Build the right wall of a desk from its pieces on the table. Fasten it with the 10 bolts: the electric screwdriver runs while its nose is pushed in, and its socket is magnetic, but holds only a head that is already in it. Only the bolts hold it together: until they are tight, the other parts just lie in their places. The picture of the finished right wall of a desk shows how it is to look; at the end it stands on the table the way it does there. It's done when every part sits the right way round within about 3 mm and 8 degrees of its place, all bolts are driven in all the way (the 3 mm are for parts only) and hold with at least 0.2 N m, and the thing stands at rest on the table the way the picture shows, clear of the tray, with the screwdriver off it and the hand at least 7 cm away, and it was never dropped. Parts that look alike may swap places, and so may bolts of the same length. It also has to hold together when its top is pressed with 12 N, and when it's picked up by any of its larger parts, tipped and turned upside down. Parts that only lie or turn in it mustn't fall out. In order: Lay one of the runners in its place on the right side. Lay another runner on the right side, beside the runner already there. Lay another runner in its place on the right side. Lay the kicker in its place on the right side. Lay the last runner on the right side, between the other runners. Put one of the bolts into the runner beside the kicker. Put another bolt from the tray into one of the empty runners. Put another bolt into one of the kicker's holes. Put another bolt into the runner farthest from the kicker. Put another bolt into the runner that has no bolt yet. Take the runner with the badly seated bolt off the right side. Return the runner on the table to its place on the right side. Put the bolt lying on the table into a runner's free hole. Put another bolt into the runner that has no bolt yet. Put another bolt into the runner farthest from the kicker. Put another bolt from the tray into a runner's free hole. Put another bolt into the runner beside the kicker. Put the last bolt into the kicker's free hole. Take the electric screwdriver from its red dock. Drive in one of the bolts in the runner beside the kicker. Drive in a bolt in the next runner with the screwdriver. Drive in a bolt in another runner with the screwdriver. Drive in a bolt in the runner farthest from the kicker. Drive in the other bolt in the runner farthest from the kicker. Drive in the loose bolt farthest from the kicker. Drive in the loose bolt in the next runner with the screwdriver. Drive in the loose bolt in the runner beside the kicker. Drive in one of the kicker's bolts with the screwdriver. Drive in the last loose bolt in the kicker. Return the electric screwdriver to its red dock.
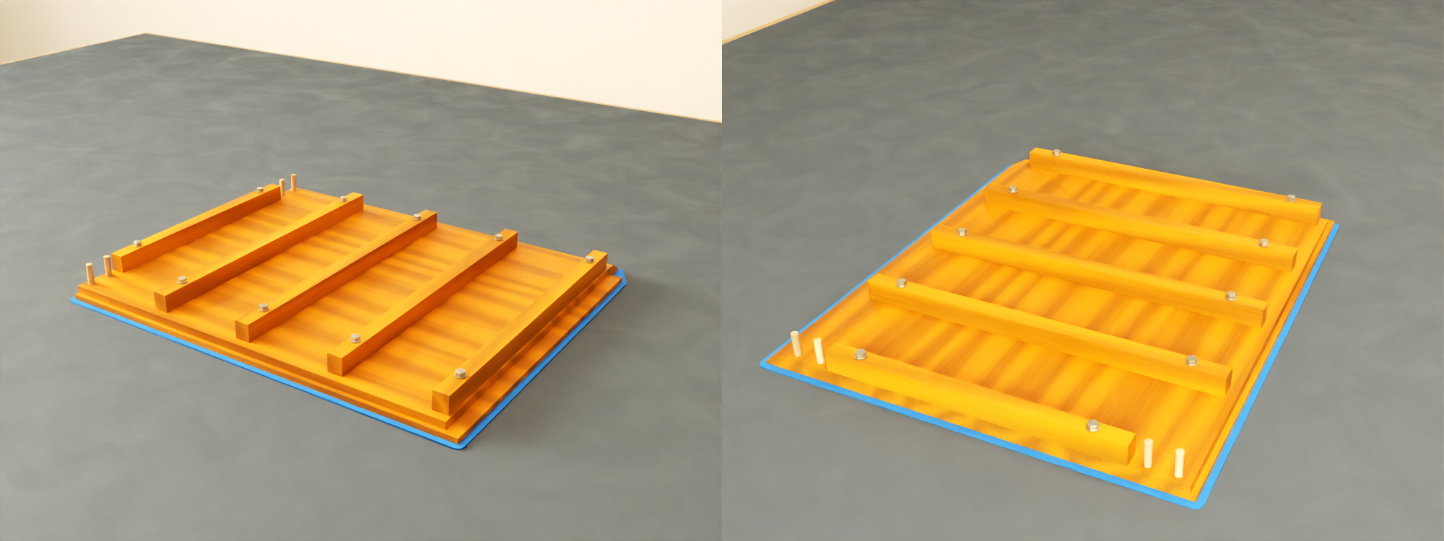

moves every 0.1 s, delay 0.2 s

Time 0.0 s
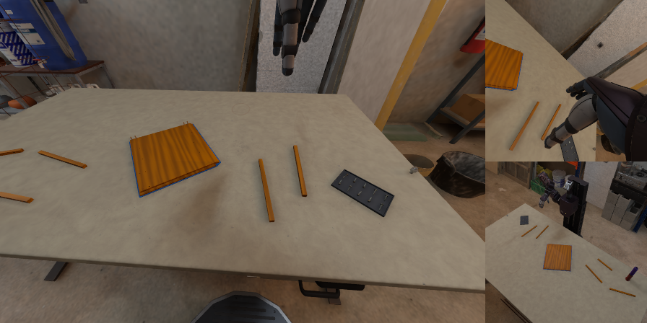C544 R516515316499600500507500600081t513490603i518589604m503589605r489590602l476588586e570487255 E504544

R499500500
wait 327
E505499
E522495
E551488
E585479
E615472
E636467
E645465
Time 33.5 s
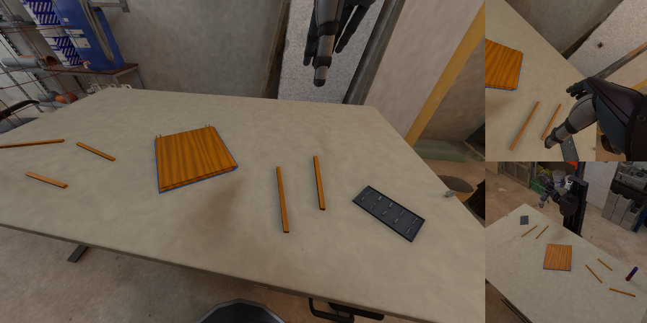C540 R542517306499600501537500593081t513490603i518589604m503589605r489590602l476588586e575489232 E521540

E642466
E626470
E600476
E566484
hold
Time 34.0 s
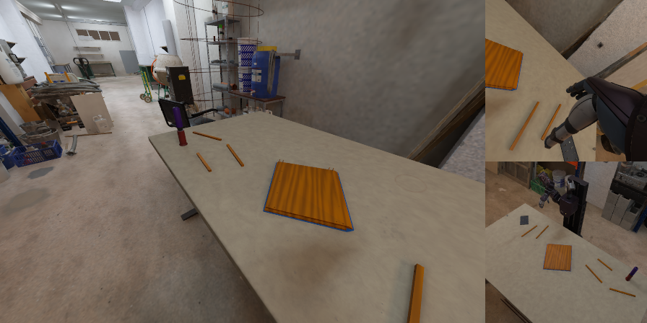C531 R582521263500600501587500550081t513490603i518589604m503589605r489590602l476588586e562492185 E560531

hold
hold
hold
hold
hold
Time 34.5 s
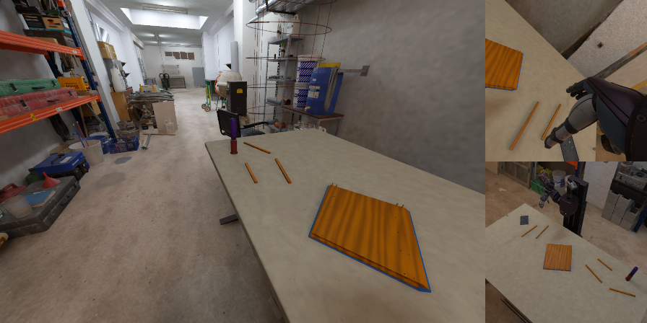C528 R587522249500600501594500534081t513490603i518589604m503589605r489590602l476588586e554493175 E569528

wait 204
E495502
E476508
E447517
E414528
E384538
E363545
E350549
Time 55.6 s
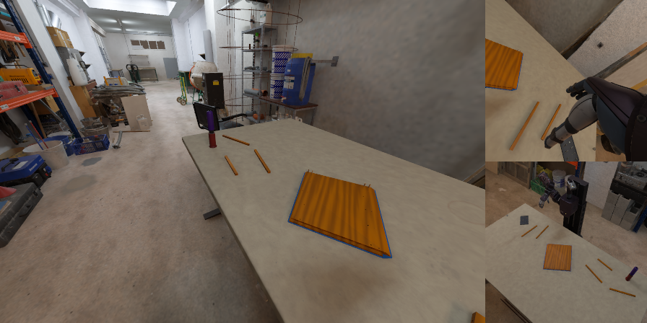C533 R579520269500600501583500556081t513490603i518589604m503589605r489590602l476588586e565491189 E556533

E349549
E359546
E380539
E407530
E442519
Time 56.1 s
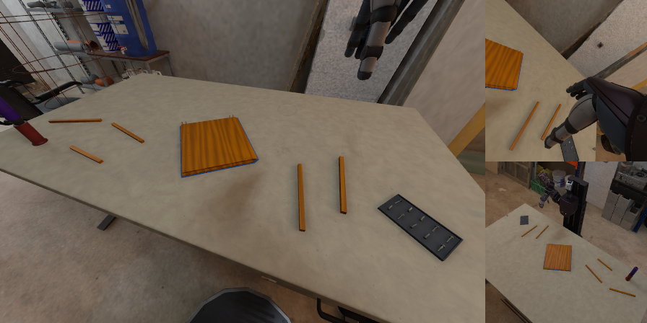C549 R522514315499600500514500599081t513490603i518589604m503589605r489590602l476588586e572485251 E507549

hold
hold
hold
hold
hold
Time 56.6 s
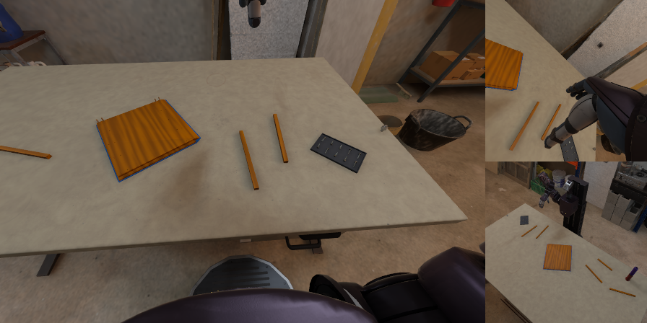C553 R504512318499600500493500600081t513490603i518589604m503589605r489590602l476588586e566484265 E496553

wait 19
R498502500500499500500i500499500m500499500r500499500
R499505502500497500500
R499512505500494500500t500504501i500498501m500498500r500497500l500498501
R500520507500491501500t500516503i500493502m500495500r500498500
R500528509500487502500t501529503i499485503m500490500r500496500l500496502
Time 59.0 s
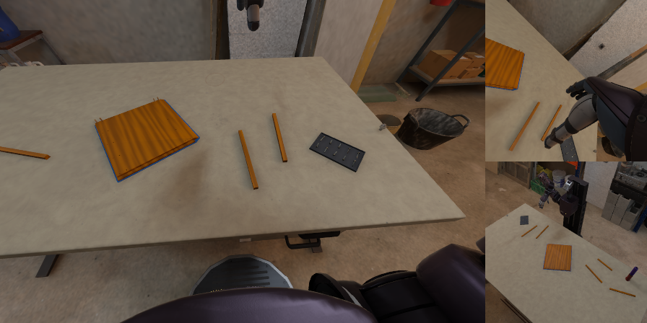C553 R504515319499600500489500599081t513490604i518588604m503589605r489588602l476587586e567485267 E496553

R501535510500484502500t501541500i499478503m500487501
R502538512500482502500t502532497i500482501m500489500r500494500l500496502e522522518
R502539513500481502500t502527491i500483498m500489499r500496500
R502538513499482502500t501512493i500491497m500493499r500497500l501497502
R504536513499482502500t499492500i500503499m500499500r500498500
